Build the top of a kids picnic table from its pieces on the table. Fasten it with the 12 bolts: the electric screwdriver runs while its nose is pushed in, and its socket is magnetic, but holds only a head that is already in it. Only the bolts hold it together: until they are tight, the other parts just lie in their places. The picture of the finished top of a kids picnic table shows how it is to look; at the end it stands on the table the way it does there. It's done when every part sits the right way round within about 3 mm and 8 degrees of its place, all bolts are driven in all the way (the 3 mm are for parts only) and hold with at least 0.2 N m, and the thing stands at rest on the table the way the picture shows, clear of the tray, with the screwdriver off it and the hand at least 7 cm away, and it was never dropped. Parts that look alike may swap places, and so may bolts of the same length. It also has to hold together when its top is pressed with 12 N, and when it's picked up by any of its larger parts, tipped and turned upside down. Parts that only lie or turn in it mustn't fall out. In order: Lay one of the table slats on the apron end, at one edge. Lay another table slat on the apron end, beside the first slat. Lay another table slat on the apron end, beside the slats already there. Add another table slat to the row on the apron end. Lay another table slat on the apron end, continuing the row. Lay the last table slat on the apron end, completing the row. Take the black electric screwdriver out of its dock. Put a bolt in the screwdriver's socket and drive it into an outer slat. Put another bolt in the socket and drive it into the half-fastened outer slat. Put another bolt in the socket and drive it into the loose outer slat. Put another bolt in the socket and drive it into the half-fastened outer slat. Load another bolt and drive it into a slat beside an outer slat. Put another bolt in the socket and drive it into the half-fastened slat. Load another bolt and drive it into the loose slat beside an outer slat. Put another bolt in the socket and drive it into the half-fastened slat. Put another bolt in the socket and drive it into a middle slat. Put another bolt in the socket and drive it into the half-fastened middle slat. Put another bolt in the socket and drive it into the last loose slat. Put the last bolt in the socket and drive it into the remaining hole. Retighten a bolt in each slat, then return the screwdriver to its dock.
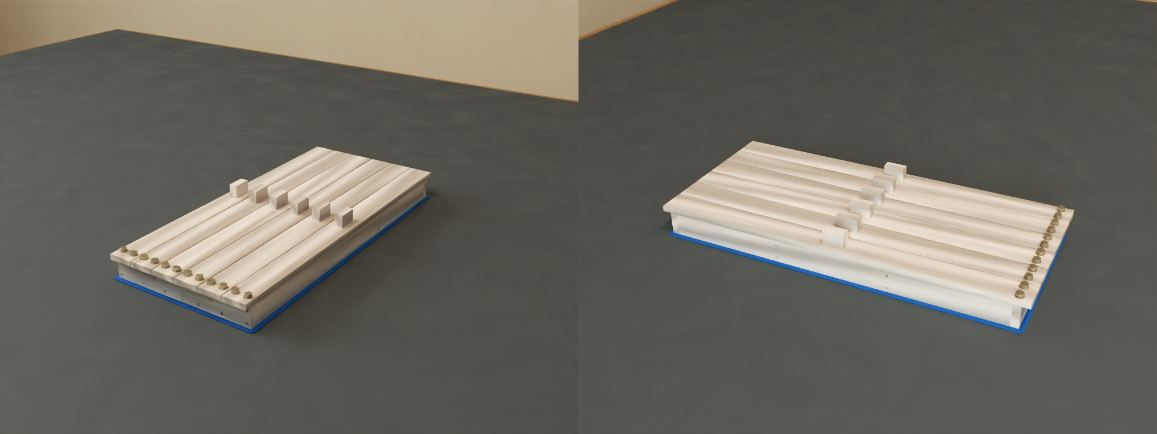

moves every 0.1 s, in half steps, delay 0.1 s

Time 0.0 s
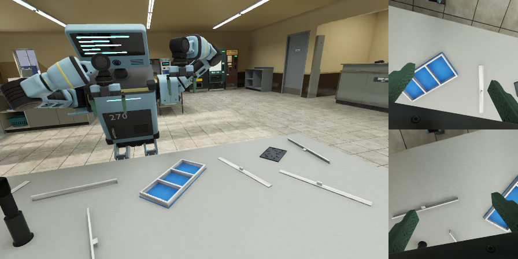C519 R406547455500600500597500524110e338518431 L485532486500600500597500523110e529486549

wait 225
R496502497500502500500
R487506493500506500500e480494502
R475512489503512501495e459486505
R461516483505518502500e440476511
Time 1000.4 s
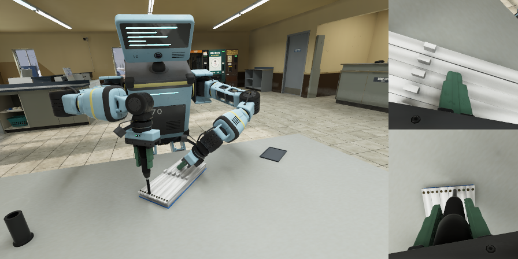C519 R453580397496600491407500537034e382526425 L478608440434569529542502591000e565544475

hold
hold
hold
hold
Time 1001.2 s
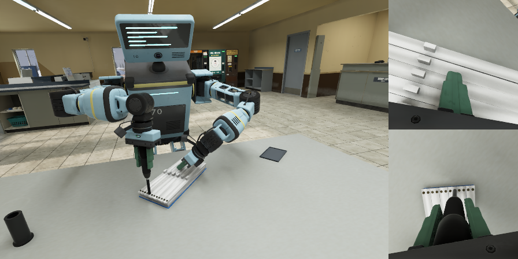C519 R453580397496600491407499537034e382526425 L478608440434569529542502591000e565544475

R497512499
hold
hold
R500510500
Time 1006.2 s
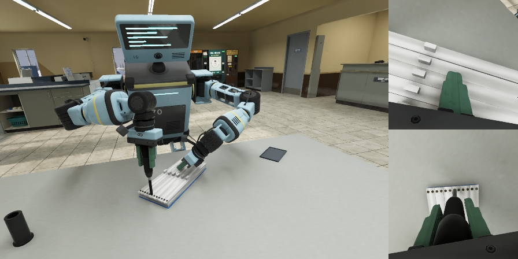C519 R455579396496599490407500537034e385537425 L478608440434569529542502591000e565544475

R500510500
hold
R500508500
hold
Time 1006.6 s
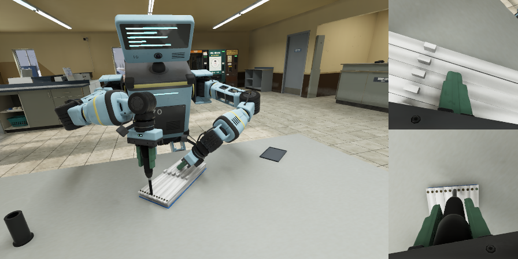C519 R455579396496599490407500537034e385538425 L478608440434569529542502591000e565544475

R499510498
hold
hold
hold
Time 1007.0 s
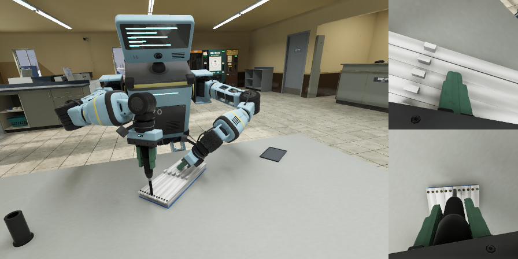C519 R455580395497599490407501537034e385538425 L477608440434569529542502591000e565544475

hold
R500508500
hold
R500510500
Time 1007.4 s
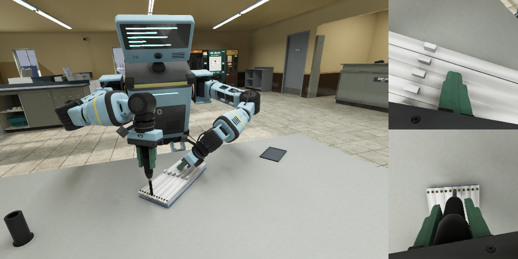C519 R455580395496599490407500537034e385538425 L477608440434569529542502591000e565544475

hold
hold
hold
hold
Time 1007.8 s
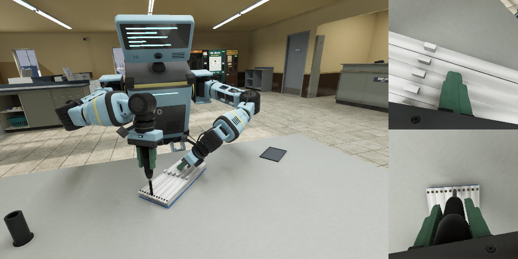C519 R455580395496599490407500537034e385538425 L477608440434569529542502591000e565544475

hold
hold
hold
hold
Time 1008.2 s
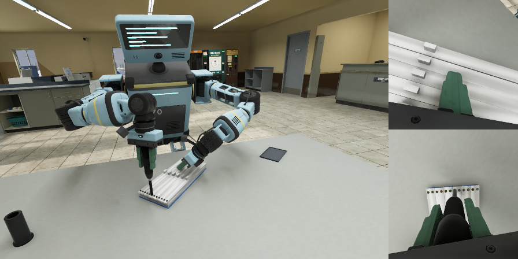C519 R455580395496599490407500537034e385538425 L477608440434569529542502591000e565544475

Re502522503
hold
hold
hold
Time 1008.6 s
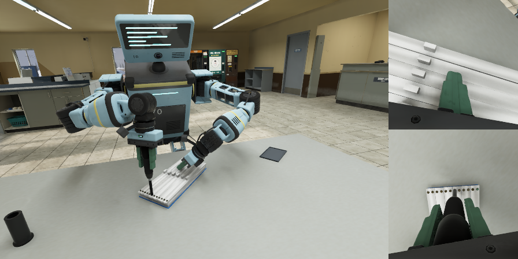C519 R455580395496599490407500537034e386540425 L478608440434569529542502591000e565544475

hold
hold
hold
hold
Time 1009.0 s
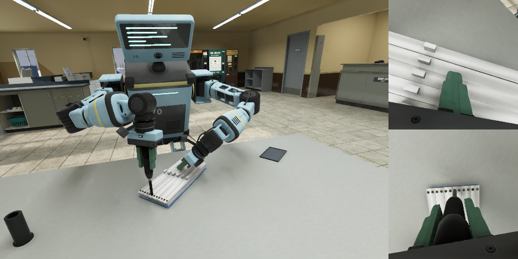C519 R455580395496599490407500537034e386540425 L478608440434569529542502591000e565544475

R500502500
R497494499e495486498
R495492503
R488488507e484480500
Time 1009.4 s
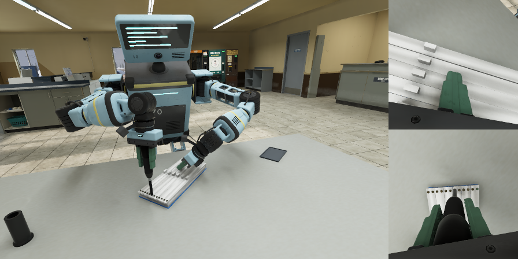C519 R455580395497599490407501537034e385539425 L478608440434569529542502591000e565544475

R479486512 L497498504
R471492518 L491494508
R473498517 L482494513
R476500514 L476498514
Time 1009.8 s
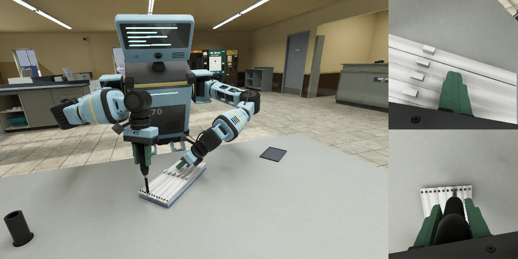C519 R450578398496599490407500537034e381537425 L476607441434569529542502591000e565543475

R483502510 L479502512
R494504506 L490504506
R498504501 L497506504
L499508503
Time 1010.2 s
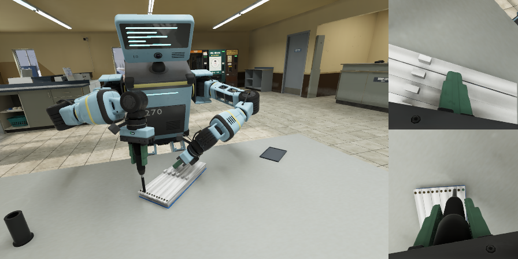C519 R448579400496599490407500537034e377538426 L473608443434569529542502591000e564543474

hold
L500504500
hold
hold
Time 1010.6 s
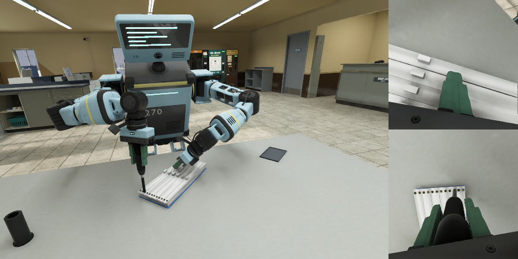C519 R447579400496599490407500537034e377538426 L473608443434569529542502591000e564544474

hold
hold
hold
hold
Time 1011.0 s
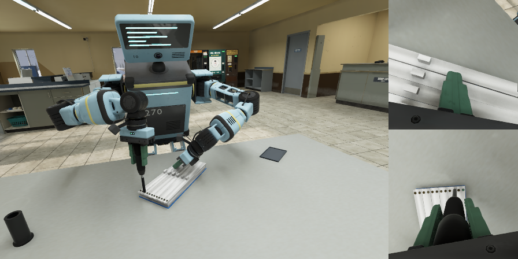C519 R447579400496599490407500537034e377538426 L473608443434569529542502591000e564544474

hold
hold
hold
hold
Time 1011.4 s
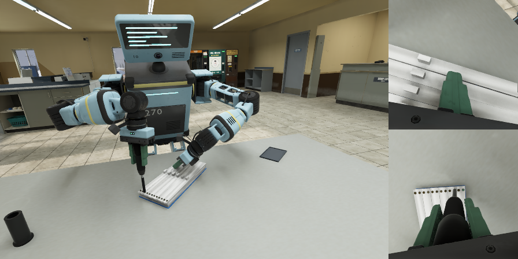C519 R447579400496599490407500537034e377538426 L473608443434569529542502591000e564544474

hold
hold
hold
R500502500
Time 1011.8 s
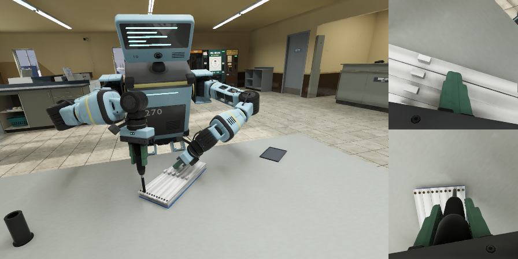C519 R447579400496599490407500537034e377538426 L473608443434569529542502591000e564544474

R500504500
R500506500
R500508500
hold
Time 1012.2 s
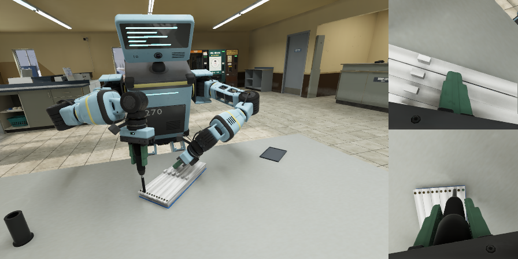C519 R447579400496599490407500537034e377538426 L473608443434569529542502591000e564544474

hold
R500508500
hold
hold
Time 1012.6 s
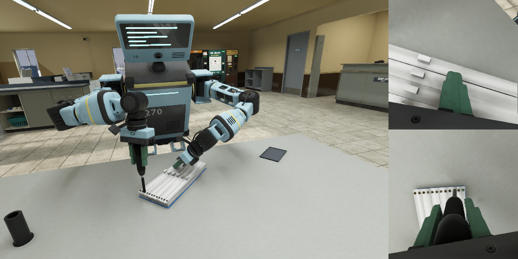C519 R447580400496599490407500537034e377538426 L473608443434569529542502591000e564544474

hold
R501508497
hold
R500508500
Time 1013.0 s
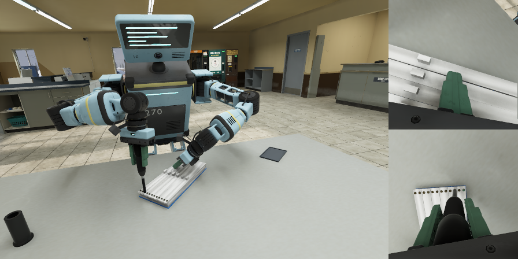C519 R448580400496599490407500537034e377538426 L473608443434569529542502591000e564544474

hold
hold
hold
hold
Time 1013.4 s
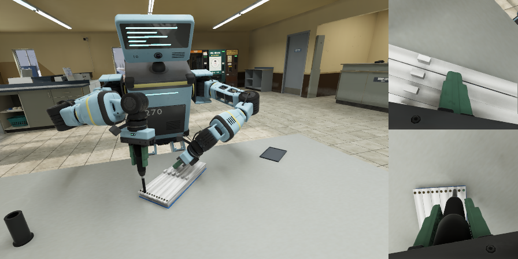C519 R448580400496599490407500536034e377538426 L473608443434569529542502591000e564544474

R498508501
hold
hold
hold
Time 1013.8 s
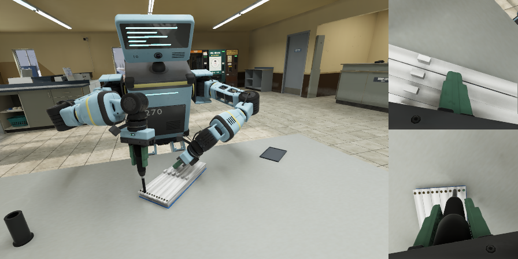C519 R448580400496599490407501537034e376539426 L473608443434569529542502591000e564544474

hold
hold
Re506530503
hold
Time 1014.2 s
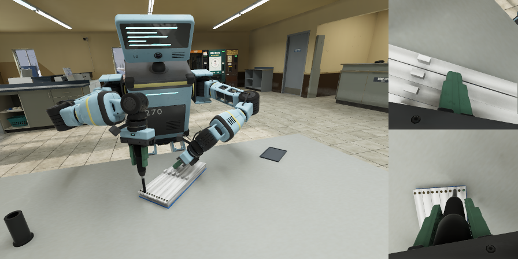C519 R448580400496599490407501537034e376539426 L473608443434569529542502591000e564544474

hold
hold
hold
hold
